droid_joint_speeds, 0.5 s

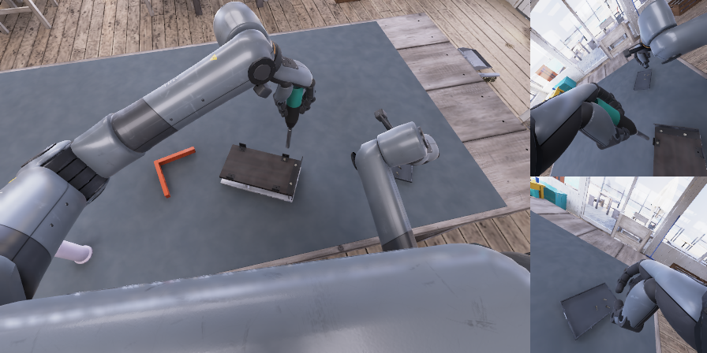R joints -16 12 -3 117 -31 -87 88, 421 -426 120, 22 -8 -97, 11 -99 10, 3, tips 17 32 108, 25 60 109, 6 43 75, -13 40 67. L joints 51 23 -51 104 59 -72 -1, 506 -123 252, -1 -1 -100, -26 97 -1, 25, tips 17 -26 123, 25 -67 124, 6 -68 124, -14 -61 121. Torso joints 716. Base. Camera 113 -8 691, 45 -6 -89, -12 -99 0

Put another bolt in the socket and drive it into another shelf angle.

[0.03, 0.01, 0.25, -0.47, 0.22, 0.37, 0.23, 0.96, 0.000, 0.000, 0.000, 0.000, 0.000, 0.000, 0.000, 0.000, 0.000, 0.000, 0.000, 0.000, 0.00, 0.00, 0.00, 0.00, 0.00, 0.00, 0.00, 0.90, 0.000, 0.000, 0.000, 0.000, 0.000, 0.000, 0.000, 0.000, 0.000, 0.000, 0.000, 0.000, 0.001, 0.000, 0.000, 0.000]
